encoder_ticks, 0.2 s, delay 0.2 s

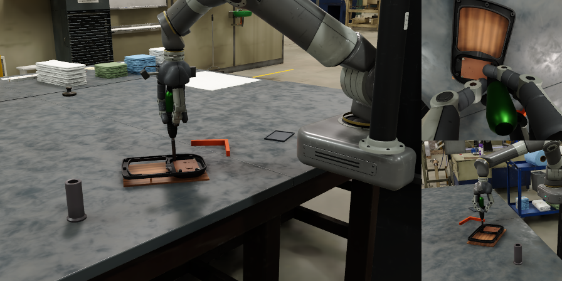R joints -64 52 -70 98 31 79 -19, 609 167 166, 6 0 -100, 92 -40 5, 22, tips 0 -17 176, 30 -6 172, 0 28 178, -30 -9 172. Torso joints 701. Base. Camera -533 1065 542, 70 -64 -30, -68 -73 -1
1317,2634,1249,3162,2398,2942,1836,22,0,-17,176,30,-6,172,0,28,178,-30,-9,172,701,0,0,2048

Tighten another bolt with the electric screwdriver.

1319,2637,1253,3163,2402,2941,1835,7,0,-2,169,30,-5,173,0,0,167,-30,-8,172,700,0,0,2048
